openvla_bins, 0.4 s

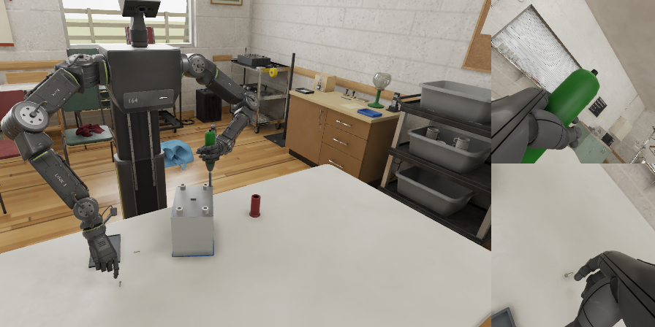R -424 322 998, -17 82 54, 69 49 -53, 48, tips 13 -2 104, 12 80 104, 6 37 63, -8 34 55, -18 33 50. L -165 -49 1133, -76 16 -64, -65 -13 75, 0, tips 14 -45 102, 17 -64 105, 4 -38 104, -10 -50 102, -23 -50 91. Base. Camera 791, 5 -90 -44

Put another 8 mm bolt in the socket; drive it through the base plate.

128 128 128 128 128 128 152 128 128 128 128 128 128 128 128 128 128 128 128 128 128 128 128 128 128 128 128 128 0 128 128 128 128 128 128 128 128 128 128 128 128 128 128 128 128 128 128
